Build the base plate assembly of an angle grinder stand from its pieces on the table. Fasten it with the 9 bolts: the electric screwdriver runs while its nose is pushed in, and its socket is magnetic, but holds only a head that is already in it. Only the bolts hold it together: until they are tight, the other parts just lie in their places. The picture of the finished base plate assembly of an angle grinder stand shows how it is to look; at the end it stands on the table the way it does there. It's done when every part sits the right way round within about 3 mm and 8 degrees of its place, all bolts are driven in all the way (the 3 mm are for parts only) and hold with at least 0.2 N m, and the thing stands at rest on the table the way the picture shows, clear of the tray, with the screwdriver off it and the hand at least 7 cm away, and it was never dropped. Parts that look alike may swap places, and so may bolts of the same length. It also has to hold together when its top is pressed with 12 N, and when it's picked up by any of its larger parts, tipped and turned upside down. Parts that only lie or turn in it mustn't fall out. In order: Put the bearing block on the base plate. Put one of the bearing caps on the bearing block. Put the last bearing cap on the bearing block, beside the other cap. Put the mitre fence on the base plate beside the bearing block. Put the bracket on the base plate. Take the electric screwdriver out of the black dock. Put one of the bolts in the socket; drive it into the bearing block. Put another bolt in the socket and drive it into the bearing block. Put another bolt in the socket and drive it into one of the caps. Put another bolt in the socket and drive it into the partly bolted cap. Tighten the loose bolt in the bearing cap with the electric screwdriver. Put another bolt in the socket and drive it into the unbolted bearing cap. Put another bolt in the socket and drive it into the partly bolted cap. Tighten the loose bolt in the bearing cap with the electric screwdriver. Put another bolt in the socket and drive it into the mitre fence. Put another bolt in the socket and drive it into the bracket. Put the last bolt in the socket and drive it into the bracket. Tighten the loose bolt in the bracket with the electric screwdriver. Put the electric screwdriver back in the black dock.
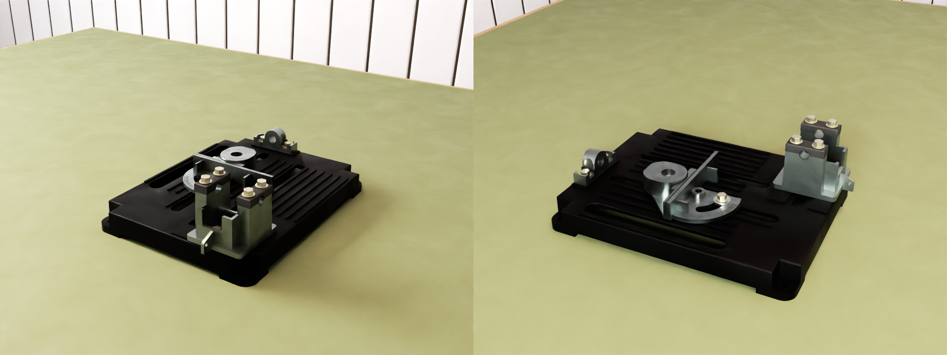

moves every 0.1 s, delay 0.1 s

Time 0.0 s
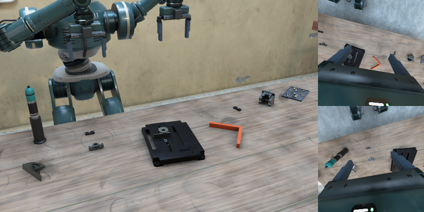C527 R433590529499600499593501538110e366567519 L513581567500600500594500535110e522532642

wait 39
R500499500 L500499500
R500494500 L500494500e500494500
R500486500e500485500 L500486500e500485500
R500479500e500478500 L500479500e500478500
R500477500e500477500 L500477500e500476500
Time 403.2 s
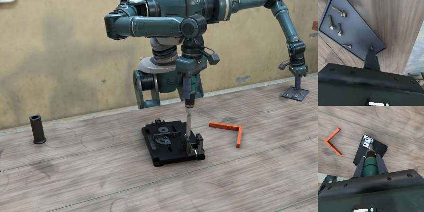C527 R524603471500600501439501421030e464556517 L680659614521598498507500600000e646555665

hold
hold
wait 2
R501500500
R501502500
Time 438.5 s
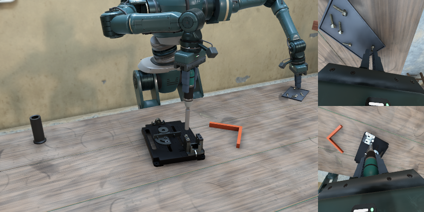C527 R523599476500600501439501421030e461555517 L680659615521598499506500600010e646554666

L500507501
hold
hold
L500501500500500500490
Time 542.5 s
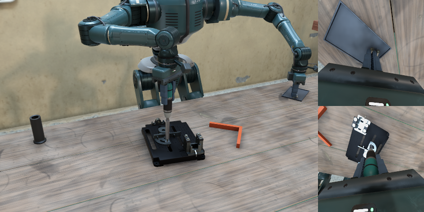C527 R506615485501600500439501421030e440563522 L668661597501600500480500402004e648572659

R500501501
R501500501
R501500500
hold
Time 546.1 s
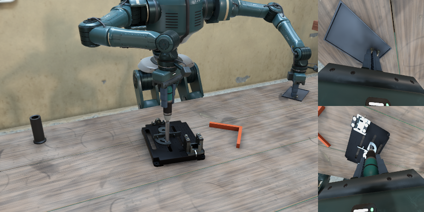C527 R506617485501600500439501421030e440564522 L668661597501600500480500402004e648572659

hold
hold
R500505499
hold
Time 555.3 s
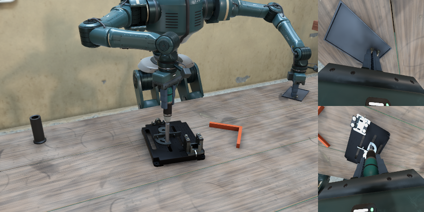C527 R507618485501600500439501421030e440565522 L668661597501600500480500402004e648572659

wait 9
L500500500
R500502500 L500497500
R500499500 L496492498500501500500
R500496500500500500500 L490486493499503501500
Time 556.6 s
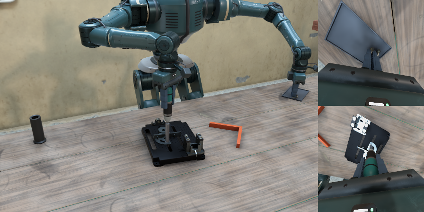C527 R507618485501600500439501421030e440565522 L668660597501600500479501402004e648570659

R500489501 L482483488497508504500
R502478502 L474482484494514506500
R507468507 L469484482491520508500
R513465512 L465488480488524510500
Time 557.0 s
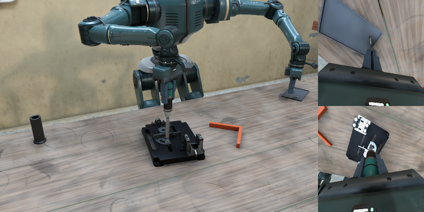C527 R507612486501600500439501421030e440563522 L659654591495600495465493406004e648568660

R520466517 L464490478486526511500
R526468521 L462490477484527510500
R531473526 L460490477483527508500
R534478528e525486495 L457491476482526507500
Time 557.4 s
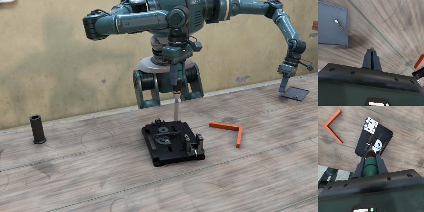C527 R518597495501600500439501421030e448557519 L642649581473594479433466434004e648567660

R536482530 L456492475480525506500
R536486532 L455492474479524506500e500511495
R536488533 L455492474478523505500
R535490532 L455493474477523504500
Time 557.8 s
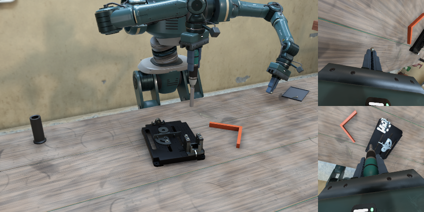C527 R531591506500600500439500421030e457552518 L625646571458584466421448469004e648571659

R536493532 L455494474476522503500
R537496533 L455493473475520502500
R537500534 L454493473474519501500
R537501533 L455492473473518500500
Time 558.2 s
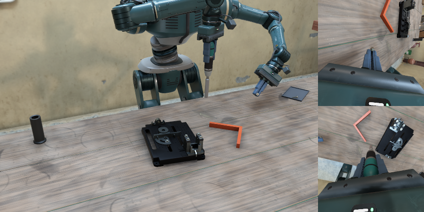C527 R549589522501600500439501421030e475549518 L604643558441566454421442520004e646584654

R534503531 L456493474472516499500
R529505528 L457493474471515499500
R522505521 L460493475470514499500
R514503512 L462493476470512498500
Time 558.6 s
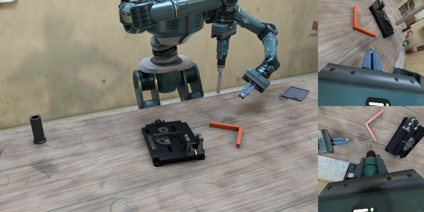C527 R561591533501600500439500421030e486549520 L587640548431548446428457554004e642596650

R507502506 L465493477470510498500
L466493479471509497500
L470494482475507497500
L474495485480504498500
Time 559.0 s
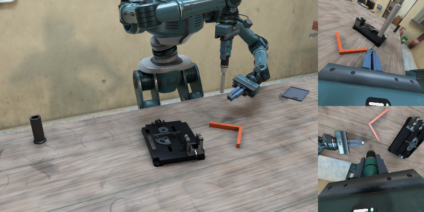C527 R563592535501600500439501421030e490549521 L572637538423526441437487577004e631612645

L481496488486503499500
L487498492492502499500
L493500496
hold
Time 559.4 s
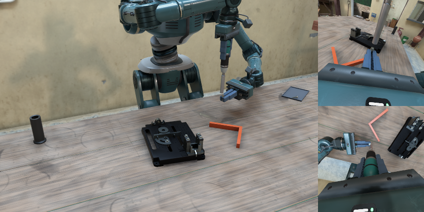C527 R563592535501600500439501421030e490549521 L565635534421517441440502580004e623620641

hold
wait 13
R501500500
R502503501
R502505501
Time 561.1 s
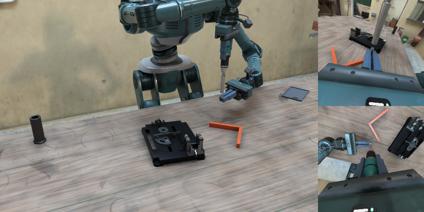C527 R564593535501600500439501421030e490549521 L564636534421517441440502580004e623620640

R502507501
R502508500 L500499500
R502508500
R501507500
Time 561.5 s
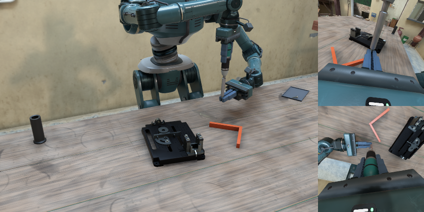C527 R565596535501600501439501421030e491551521 L565636534421518441440502580004e623620640

R500507500
R499507500
hold
hold
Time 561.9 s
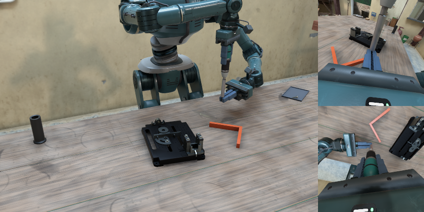C527 R564597535501600500439501421030e491552521 L564636534421518441440502580004e623620640

R500502500
R500501500
R500499500
R500498500
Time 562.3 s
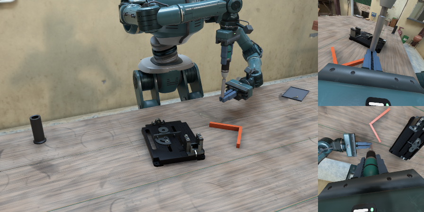C527 R565597535501600500439501421030e491551521 L564636534421517441440502580004e623620640

hold
R499500500
hold
hold
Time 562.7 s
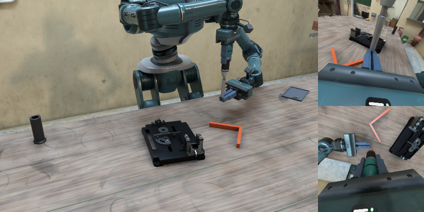C527 R564596535501600500439501421030e491551521 L564635534421517441440502580004e623620640

R500500500
hold
hold
L500500500
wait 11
L500500500500500500514
L500500500500500500506
hold
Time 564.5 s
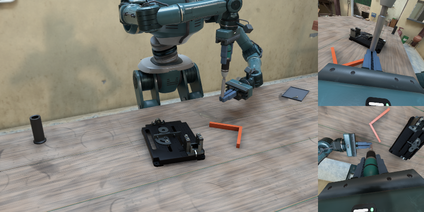C527 R564596535501600500439501421030e491551521 L564636534421517441440502580004e623620640

hold
R500498500 L501500501
R500496500 L504500503
R498493499 L510499507501499500500
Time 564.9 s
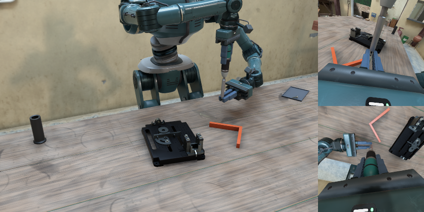C527 R564596535501600500439501421030e491551521 L565636534421517441440502580009e623620641

R492490498 L519499514504499501500
R482490496 L528500519509499502500
R470493492 L534502521516498503500
R460498489 L536504521523496505500
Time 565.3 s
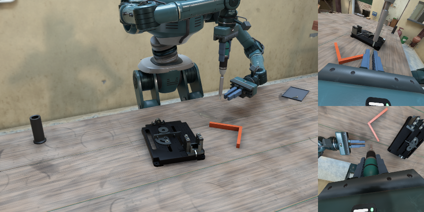C527 R561593534501600500439501421030e487550520 L572635539422520441439496579009e627616646

R454503488 L536505521528494506500
R451507488 L535505521530492505500
R451508488 L535505521531491505500
R451509489 L536505521531490504500
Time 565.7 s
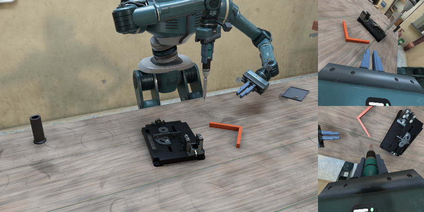C527 R540595529501600500439501421030e463553517 L589638549426539446433459562009e640598653

R452510488 L538506521530488504500
R453511488 L539507522530487503500
R454514487 L539508522529486503500
R456516487 L540508522528484502500
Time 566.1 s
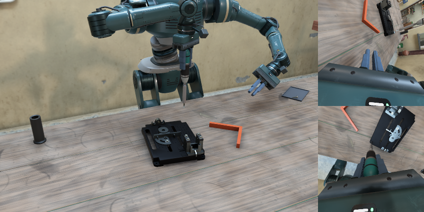C527 R522599525501600500439501421030e447556520 L604640557431555453429437531009e645587655

R462517490 L540508522528483501500
R470516493 L541507522527482500500
R481512496 L542508523527481500500
R490507497 L541508523526480499500
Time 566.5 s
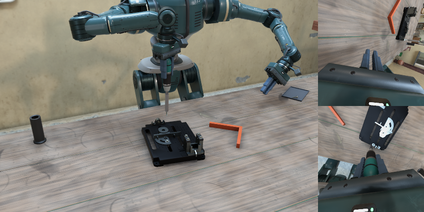C527 R504607520501600500439501421030e429561527 L623644568442573465428433480009e647576657

L540509523525479498500
R499500500 L538509522524478497500
L536509521523478496500
L535509520522477495500
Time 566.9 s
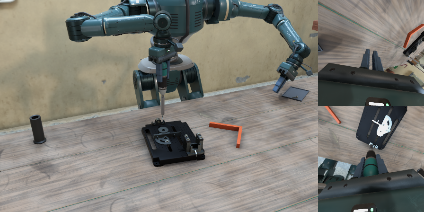C527 R503608520501600500439501421030e428561528 L638647577452584475438447442009e648573658

L534510518521476494500
L532510517520475493500
L529510516519475492500
L527509516517476492500
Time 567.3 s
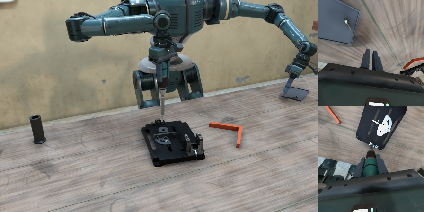C527 R503608520501600500439501421030e428561528 L652651585466593488461475412009e648572657

L523509514514479492500
L519508511510484494500
L514506507506490496500
L508503505503495497500
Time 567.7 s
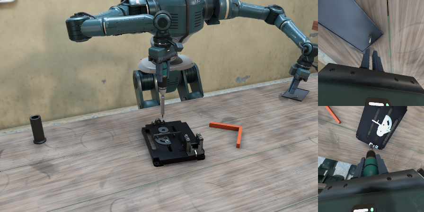C527 R503608520501600500439501421030e428561528 L662654591478597499488497401009e648574656

L503501502502498499500
hold
L500501500500500500500
hold
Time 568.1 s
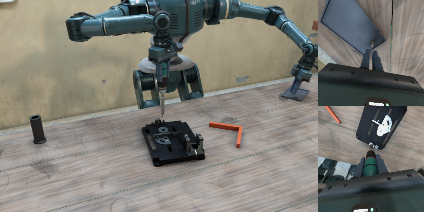C527 R503608520501600500439501421030e428561528 L664655593480598502493501400009e648575655

hold
hold
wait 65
R500500500 L502501500500498500500
R500502501 L504503499500496500500
